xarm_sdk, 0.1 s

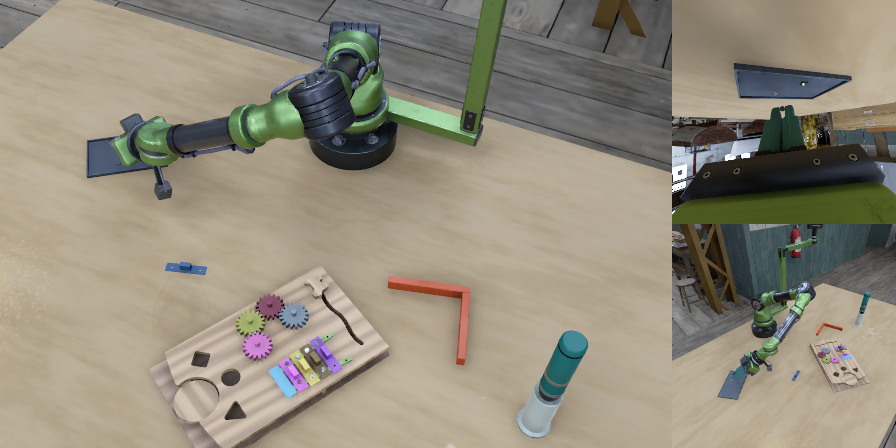R 222 -346 53, -41 -68 -60, 88 -47 -7, 6. Camera 936 397 993, -57 -26 -78, -42 91 0
arm.set_servo_cartesian([222.0, -346.5, 53.2, -173.6, 52.6, 67.0])
arm.set_gripper_position(56)

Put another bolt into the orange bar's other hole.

arm.set_servo_cartesian([245.4, -309.3, 71.4, -157.9, 47.7, 88.1])
arm.set_gripper_position(2)
